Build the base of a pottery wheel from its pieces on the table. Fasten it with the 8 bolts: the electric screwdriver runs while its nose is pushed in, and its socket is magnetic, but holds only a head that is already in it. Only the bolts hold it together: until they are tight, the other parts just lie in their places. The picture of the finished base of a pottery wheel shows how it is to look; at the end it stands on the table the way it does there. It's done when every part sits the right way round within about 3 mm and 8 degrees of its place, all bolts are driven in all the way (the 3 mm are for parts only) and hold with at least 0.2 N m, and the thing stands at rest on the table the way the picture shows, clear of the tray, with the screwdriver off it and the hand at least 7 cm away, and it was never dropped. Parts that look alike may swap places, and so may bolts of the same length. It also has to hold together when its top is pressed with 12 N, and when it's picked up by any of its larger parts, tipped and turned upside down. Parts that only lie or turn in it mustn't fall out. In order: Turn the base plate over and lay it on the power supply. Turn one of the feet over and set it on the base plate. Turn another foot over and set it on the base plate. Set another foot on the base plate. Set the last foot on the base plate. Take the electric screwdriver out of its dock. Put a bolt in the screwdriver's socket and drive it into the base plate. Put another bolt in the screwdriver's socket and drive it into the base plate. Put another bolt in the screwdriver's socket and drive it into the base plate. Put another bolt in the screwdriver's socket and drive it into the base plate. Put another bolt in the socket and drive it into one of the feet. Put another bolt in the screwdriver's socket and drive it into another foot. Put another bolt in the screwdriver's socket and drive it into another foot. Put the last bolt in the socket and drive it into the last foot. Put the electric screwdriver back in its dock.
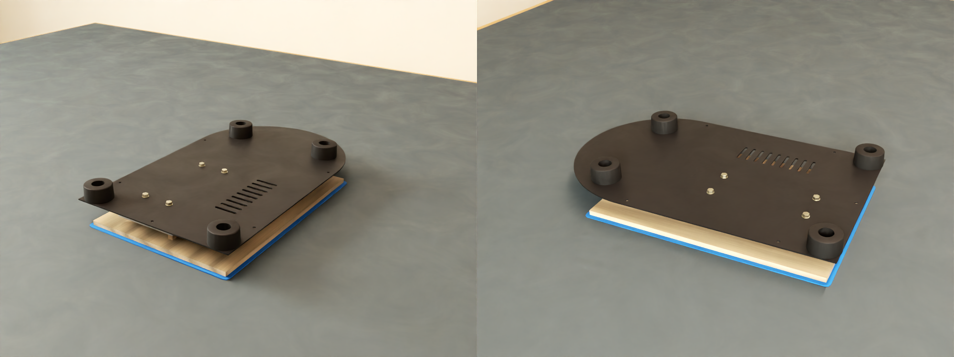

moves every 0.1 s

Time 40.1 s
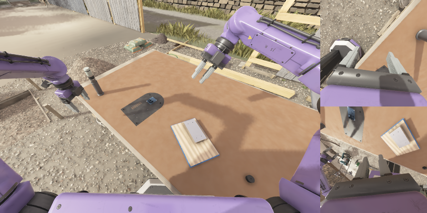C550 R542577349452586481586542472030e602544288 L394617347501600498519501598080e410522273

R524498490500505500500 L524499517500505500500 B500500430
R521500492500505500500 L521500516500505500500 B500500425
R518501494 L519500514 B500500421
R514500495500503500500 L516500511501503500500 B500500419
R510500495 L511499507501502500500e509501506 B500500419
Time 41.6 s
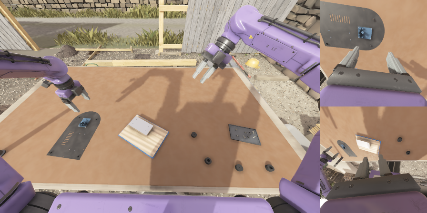C550 R540577349453586480587542473030e603543286 L392617345500600499517501598080e412522276

R472500507500494500500 L473500477500494500500
R477500506500495500500 L479501482500495500500
R486500504 L487500488
R493500502 L493500493
R497500501
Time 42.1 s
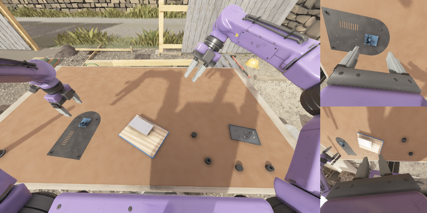C550 R533577351454586477588542478030e596543290 L385617339500600499512501599080e409520271

hold
hold
hold
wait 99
L500501500
L500504499501500501500
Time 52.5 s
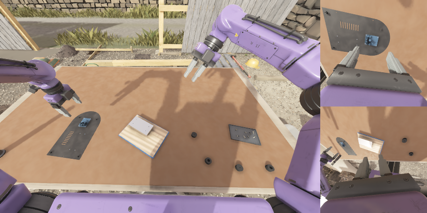C550 R532577351454586478588542478030e596543290 L385617339500600499512501599080e409520271

L499509499502500501500
L499517498503500502500
L499525498503499501500
L500530498501499500500
L501531499498500499500
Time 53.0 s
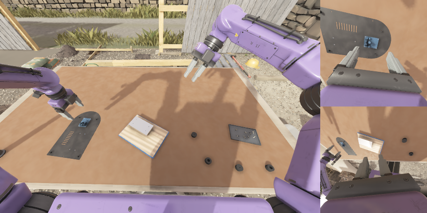C550 R532577351454586478588542478030e596543290 L385625338499600502512498599080e408521273

L501525500497500498500
L501518501
L501510500499500499500
hold
hold
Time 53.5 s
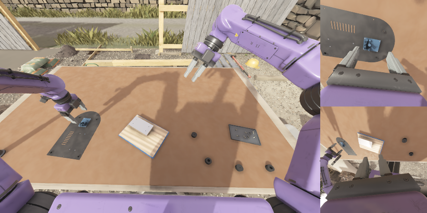C550 R532577351454586478588542478030e596543290 L385632338501600499512501599080e407525276

hold
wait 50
L500501500
L500504499
L499509497
L499517494
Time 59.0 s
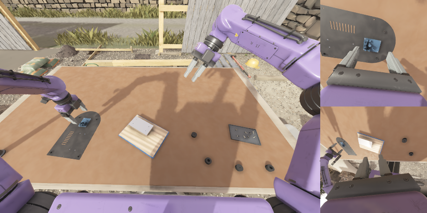C550 R532577351454586478588542478030e596543290 L385634338501600499512501599080e406526277

L498525492
L499529493
L499528496
L500522499
L499515501
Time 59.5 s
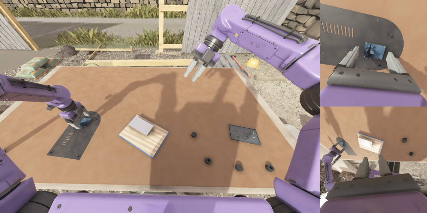C550 R532577351454586478588542478030e596543290 L385644336501600499512501599080e404530280

L500508501500500500500
L500503500
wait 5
L500500500
hold
L500501500
L500502500
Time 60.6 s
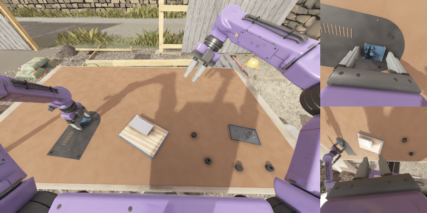C550 R532577351454586478588542478030e596543290 L385646336501600499512501599080e404531281

L500504500
L500506500
L500507500
L500507500
L500505500
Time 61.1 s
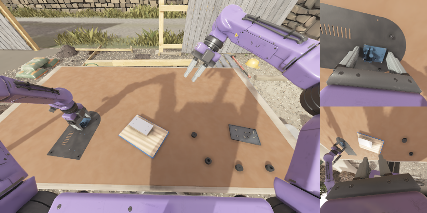C550 R532577351454586478588542478030e596543291 L385648336500600499512501599080e404532282

L500500500
hold
hold
hold
hold
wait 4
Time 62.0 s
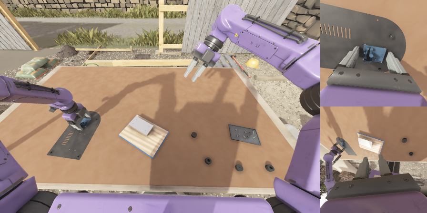C550 R532577351454586478588542478030e596543290 L385648336501600499512501599080e404532282

L500500500500500500490
hold
L500500499500501500475
hold
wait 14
L500496499
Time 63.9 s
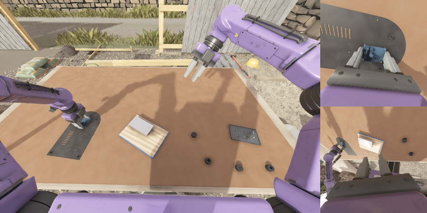C550 R532577351454586478588542478030e596543290 L385648336501600499512501599060e404532282

L500491499
L501481500
L505472501499500499500
L517465504500500496500
L531466507500500493500
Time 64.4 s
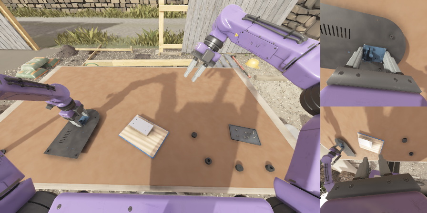C550 R532577351454586478588542478030e596543290 L386641336502600499512501599060e404528278

L544470510501501490500
L552475511501501489500
L556479512500501488500
L558481512500501487500
L558483513499502487500
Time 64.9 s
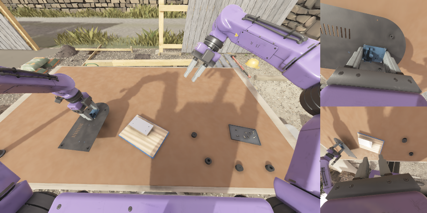C550 R532577351454586478588542478030e596543290 L407631341517598501513497599060e406525275

L558484513499502487500
L558485512499502487500
L558486511499502487500
L558487509498502487500
L558487509498502487500e507506513
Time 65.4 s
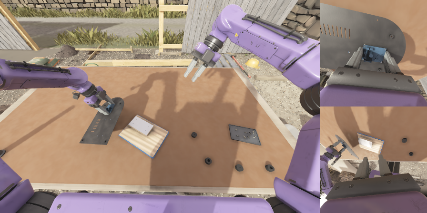C550 R532577351454586478588542478030e596543290 L430626346535594499515495599060e407527278

L558487509498502487500
L559487510498502487500
L559487510497502487500
L558488510497502487500
L557490509496502486500
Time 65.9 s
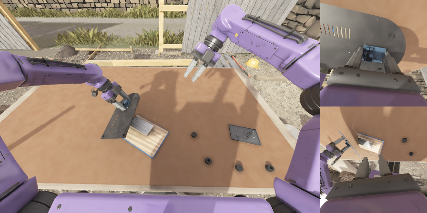C550 R532577351454586478588542478030e596543290 L455621350551586495517495598060e410530284

L557490509496503486500
L558490508496503485500
L559488508496502485500
L559487507496502485500
L560486507495502485500
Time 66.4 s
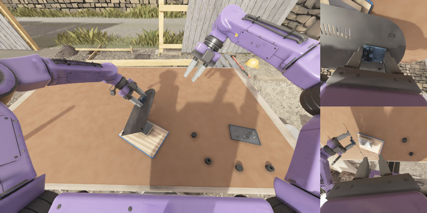C550 R532577351454586478588542478030e596543290 L479618354567574489520497598060e414537292

L559485508495503485500e520521522
L559485509494503484500
L558485509494503483500
L558485510494502483500
L555485509494502483500
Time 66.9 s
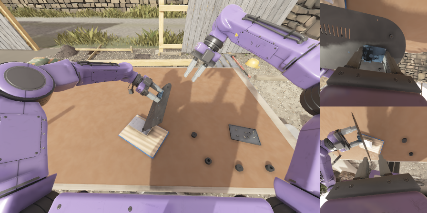C550 R532577351454586478588542478030e596543290 L503613358580557481524499597060e422547301

L551485508494502484500
L540487506495502487500
L529490504496501491500
L516493502
hold
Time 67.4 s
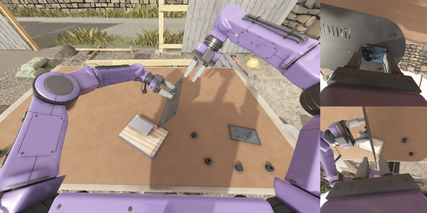C550 R532577351454586478588542478030e596543290 L519609360587542476527500596060e430556307

L502497500
L500499500499500499500
L500499500
L500499499498500499500
hold
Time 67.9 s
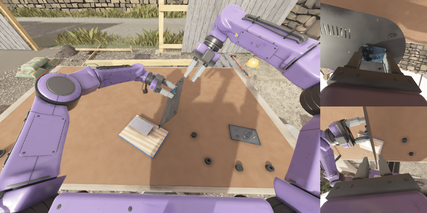C550 R532577351454586478588542478030e596543290 L520608360588541476527500596060e431557307

hold
hold
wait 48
R499501499
R497503498
R494508497
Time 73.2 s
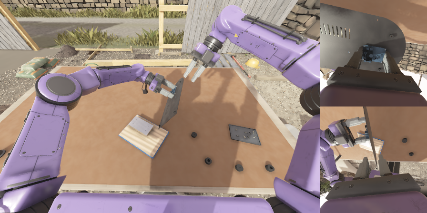C550 R532578351454586478588542478030e596543290 L520608360588541475527501596060e431557307

R491516495501500501500
R488521493
R487523493501500501500
R487521493
R488520494
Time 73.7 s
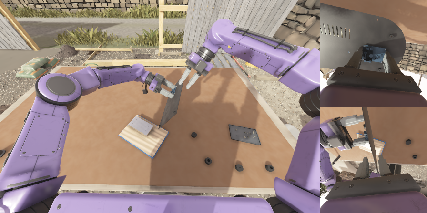C550 R527586349453585478588543478030e598545290 L520608360588541475527501596060e431557307

R490517495
R492514496
R494510496
R496506497
hold
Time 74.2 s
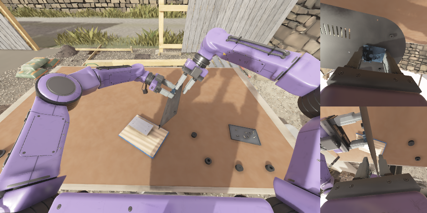C550 R524591347453585478588543478030e598546291 L520608360588541475527501596060e431557307

hold
hold
R500500499500500500490
hold
hold
hold
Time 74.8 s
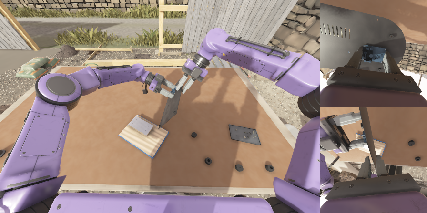C550 R524591347453585478588543478020e599546291 L520608360588541475527501596060e431557307

R500499500500500500480
hold
hold
hold
hold
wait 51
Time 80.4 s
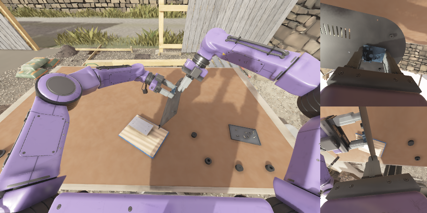C550 R524591347453586478588542478001e598546291 L520608360588541475527501596060e431557307

L500499499500500499520
hold
hold
L500501500500500500500
R500498499
L497499500
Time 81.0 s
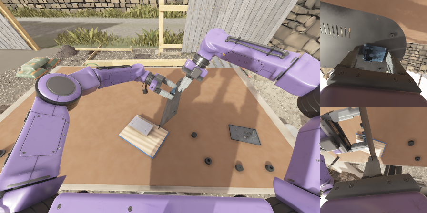C550 R524592347453586478588542478001e598546291 L520608360588540475527501596080e431557307

L492496501
L483491503
L474487506501501500495
L466484502508507501500
L463483493519516503490
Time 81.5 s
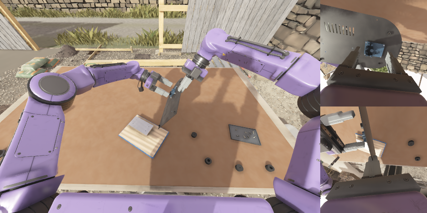C550 R524591347453586478588542478001e598546291 L514606362588541475527500596075e427555306

L463486484529524504500e487479490
L466492476534530505494
L468497471537533504500
L469501468537535504495
L469503466537536504500
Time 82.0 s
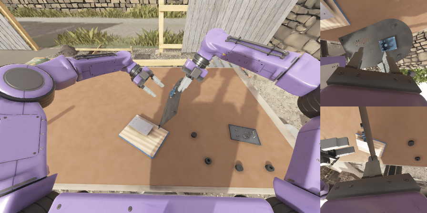C550 R524591347453586478588542478001e598546291 L498602354573560466563462568057e420546301

L470504464537537504494
L472505463537537504500
L473506463536537504495
R499498499500503500500 L474506463535537505500
R498498498499507498500 L474507464535538506496
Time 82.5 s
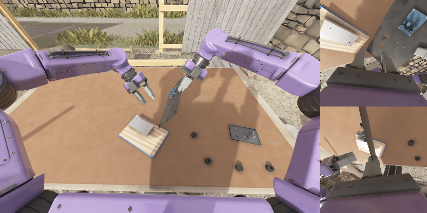C550 R524591347453586479588542477001e598546291 L486604342552580471584447503046e409537290

R496496497498515496500 L475506464535538506500
R494494496497523493500 L476506464534538507500
R492494496495531491500 L477504465533537508500
R490495496493537489500 L478503467532537509500e469500469
R490496498491540490500 L480501470530535509500e468508472
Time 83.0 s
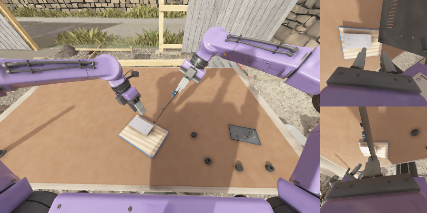C550 R522590346457590489579531446001e598539287 L478605328532594492572470437042e397533277

R491496500490542490500 L482500474527532508500e467517477
R492496502488543492500 L486498480522525507500e473518482
R493497504487544493500 L490498486516518505500
R495497506486545495500 L494499492510510504500
R497498507485545496500 L498500496504505502500
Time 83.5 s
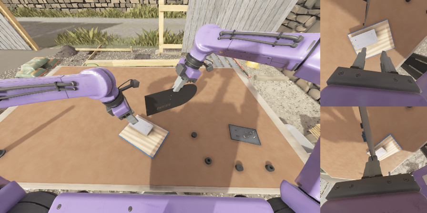C550 R519590347465594497533510406001e591529283 L473604320524596512547499412042e387539269

R499498508485545498500e485487496
R502499508485545500500 L500499499
R504499507486543502500
R505499506487541504500
R505499504489533504500
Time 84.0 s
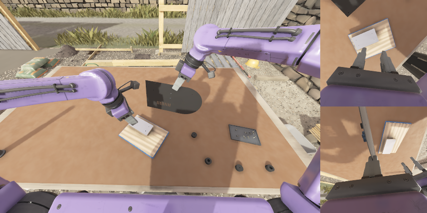C550 R519590350464593499470488406001e586525280 L473604320524596512545500411042e386539269

R504499503492524503500
R503499502495514502500
hold
hold
hold
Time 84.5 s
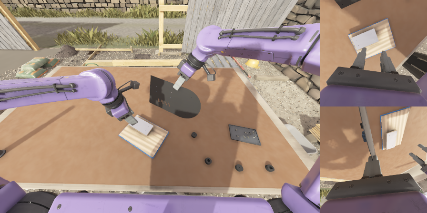C550 R520591351462592501450480416001e585523279 L473604320524596512545500411042e386539269

hold
R500498499
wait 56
R498501498498500502500
R495504496495501504500
R488511492489501509500
R482518489483502513500
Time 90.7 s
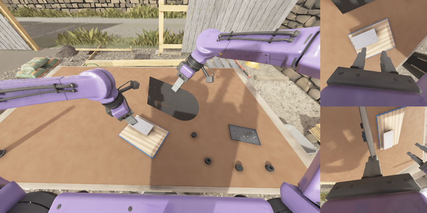C550 R519592350458591497450474417001e586525281 L473604320524596512545500411042e386539269

R476523485479502516500
R474526484476503518500
R472526481474502518500
R472526480473502518500
R472527480473501518500
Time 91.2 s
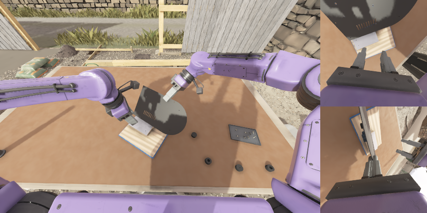C550 R506604342436569467460433437001e588538292 L473604320524596512545500411042e386539269

R472529480473500518500
R474530481473499517500
R476532481473498517500
R479533483473497517500
R481535484474497516500
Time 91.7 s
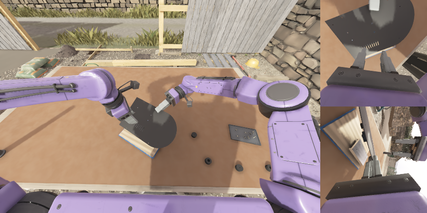C550 R496617334424535445481407468001e585559302 L473604320524596512545500411042e386539269

R486534488479497513500
R490532491484498510500
R494528495491499506500
R497526497
R499521498
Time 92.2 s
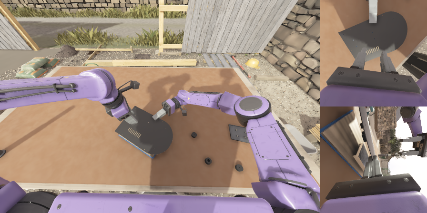C550 R492630331423517439492402484001e580577306 L473604320524596512545500411042e386539269

R500517498
R500511499
hold
hold
hold
hold
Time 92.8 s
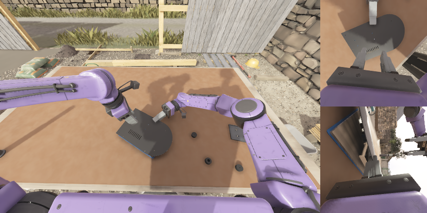C550 R492634331423517439491402483001e578581306 L473604320524596512545500411042e386539269

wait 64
R500500499
R500502499
R500504498
R500505498499499501500
R500505498
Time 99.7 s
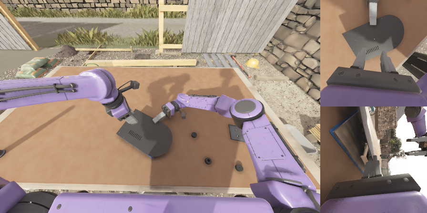C550 R492635331423517438492402483001e578581306 L473604320524596512545500411042e386539269

R500505499
R500504499
R500504500
R500503500
hold
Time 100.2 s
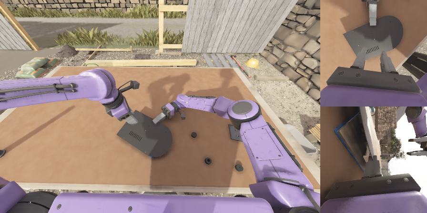C550 R492637331423516438492402484001e577583306 L473604320524596512545500411042e386539269

R500502499
hold
hold
hold
hold
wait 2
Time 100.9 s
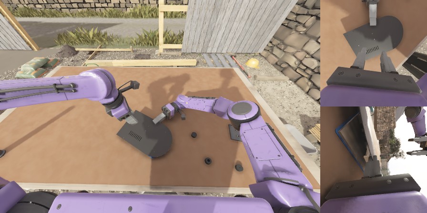C550 R492638331423515438493401485001e577584306 L473604320524596512545500411042e386539269

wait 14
R500499500
R500498500
R500497500
R500497501
hold
hold
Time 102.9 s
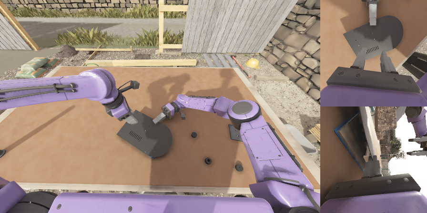C550 R492637331423517438492402484001e577583306 L473604320524596512545500411042e387539269

R501500500
hold
R500501500
hold
R500501501
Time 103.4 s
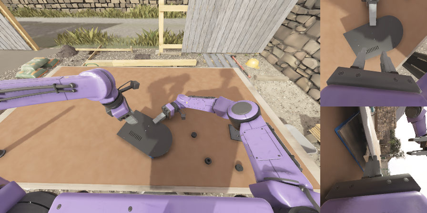C550 R492637331423516438492402484001e577584306 L473604320524596512545500411042e386539269

hold
hold
hold
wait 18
R500500500500501500514
R500500500500501500506
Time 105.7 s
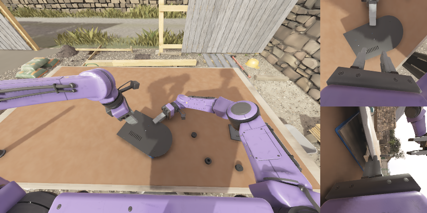C550 R492637331423516438493401485015e576584306 L473604320524596512545500411042e386539269

R500500500500500500508
hold
R500500500500500500506
hold
R500500500
hold
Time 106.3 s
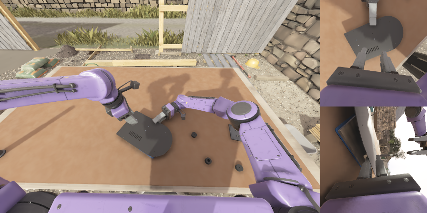C550 R492638331423515438493401485017e576584306 L473604320524596512545500411042e386539269

R500500500500500500506
hold
hold
hold
R500499500500500500506
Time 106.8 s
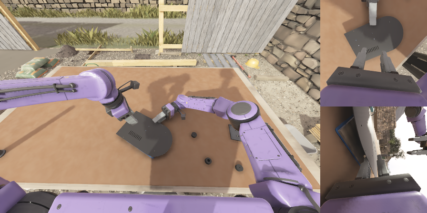C550 R492638331423515438492401485029e576584306 L473604320524596512545500411042e386539269

hold
hold
R500500500
R500500500500500500507
hold
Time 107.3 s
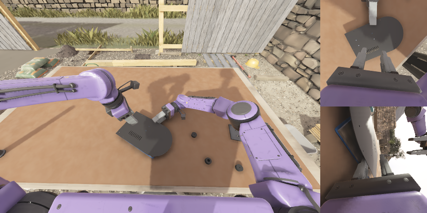C550 R492637331423515438493401485036e576584306 L473604320524596512545500411042e386539269

hold
hold
R500500500500500500506
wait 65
R502500501
R506499504
